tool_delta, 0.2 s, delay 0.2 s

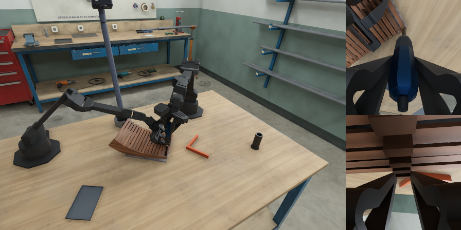R 5 700 806, 69 71 -13, 18 0 98, 17. L 1 553 718, -21 96 -16, 72 4 -70, 27. Camera 751, 2 54 84, 100 -4 0

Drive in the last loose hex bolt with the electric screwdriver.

R500500500500500500490 L500500500500500500490
